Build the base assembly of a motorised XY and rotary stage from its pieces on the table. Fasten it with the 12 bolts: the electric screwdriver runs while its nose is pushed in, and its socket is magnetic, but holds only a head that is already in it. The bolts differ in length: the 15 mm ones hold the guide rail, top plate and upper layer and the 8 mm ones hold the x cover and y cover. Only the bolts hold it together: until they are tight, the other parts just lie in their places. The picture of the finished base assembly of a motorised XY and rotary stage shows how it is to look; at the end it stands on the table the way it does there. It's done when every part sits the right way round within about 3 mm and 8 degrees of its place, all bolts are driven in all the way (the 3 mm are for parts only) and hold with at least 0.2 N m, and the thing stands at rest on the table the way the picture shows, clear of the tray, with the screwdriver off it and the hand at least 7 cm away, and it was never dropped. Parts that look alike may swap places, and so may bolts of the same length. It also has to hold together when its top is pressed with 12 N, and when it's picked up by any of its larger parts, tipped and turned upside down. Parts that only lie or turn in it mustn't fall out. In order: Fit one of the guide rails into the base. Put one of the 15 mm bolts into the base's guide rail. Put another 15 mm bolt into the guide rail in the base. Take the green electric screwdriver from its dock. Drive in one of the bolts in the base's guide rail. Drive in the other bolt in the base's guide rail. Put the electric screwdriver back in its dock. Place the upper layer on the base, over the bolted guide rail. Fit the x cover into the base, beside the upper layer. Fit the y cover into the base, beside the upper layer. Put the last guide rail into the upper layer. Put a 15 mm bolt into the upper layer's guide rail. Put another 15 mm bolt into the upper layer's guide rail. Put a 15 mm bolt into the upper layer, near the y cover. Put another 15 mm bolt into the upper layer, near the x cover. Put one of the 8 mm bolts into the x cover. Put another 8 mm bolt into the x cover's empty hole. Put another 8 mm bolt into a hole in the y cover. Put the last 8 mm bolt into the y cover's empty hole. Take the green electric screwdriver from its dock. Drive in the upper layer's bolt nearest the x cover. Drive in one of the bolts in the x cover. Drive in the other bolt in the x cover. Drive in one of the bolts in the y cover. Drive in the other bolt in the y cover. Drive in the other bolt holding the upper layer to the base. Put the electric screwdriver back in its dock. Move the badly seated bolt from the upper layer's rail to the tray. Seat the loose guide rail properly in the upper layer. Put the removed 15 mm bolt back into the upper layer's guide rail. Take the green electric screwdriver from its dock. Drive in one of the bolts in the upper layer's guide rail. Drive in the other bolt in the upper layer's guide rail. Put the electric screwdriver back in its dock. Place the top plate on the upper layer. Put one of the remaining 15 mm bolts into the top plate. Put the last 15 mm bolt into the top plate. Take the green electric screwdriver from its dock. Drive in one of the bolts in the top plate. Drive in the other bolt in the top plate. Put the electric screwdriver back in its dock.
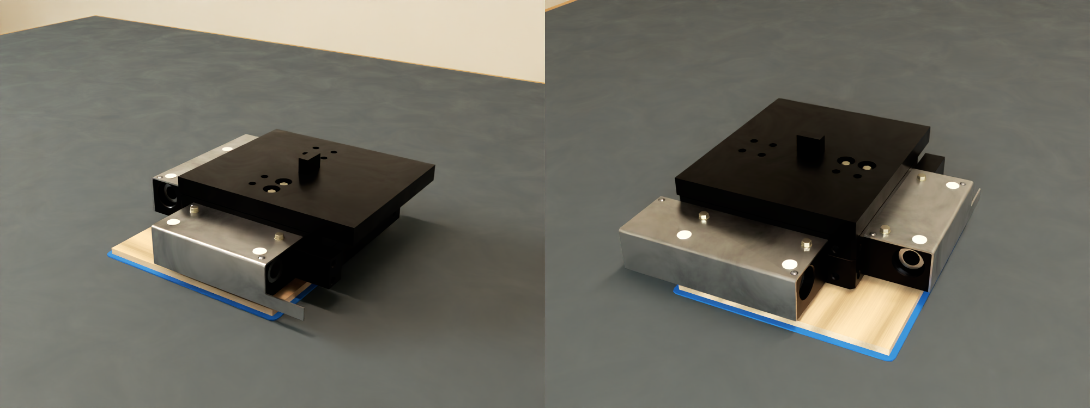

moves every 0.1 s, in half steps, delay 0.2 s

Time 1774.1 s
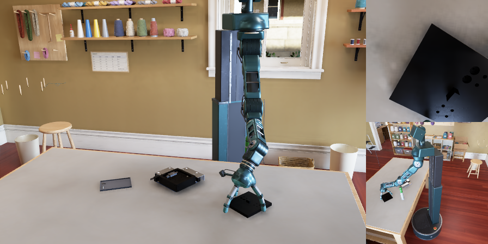C518 R556692563494600495579508560148t500409648i579546648m421545649e580609637

R501500498t500511504i491495504m509495504
Rt500511503i491495503m509495503
Ri492496502m508496502
Ri498499501m502499501
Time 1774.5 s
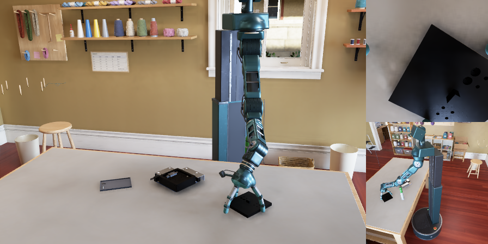C518 R556692563494600495579508560148t500415651i575543651m425543651e580609637

Rt500502500
Rt500504500
Rt500504501i496498502m504498502
R500502500t500503502i488493503m512493503
Rt500511503i477487505m523487505
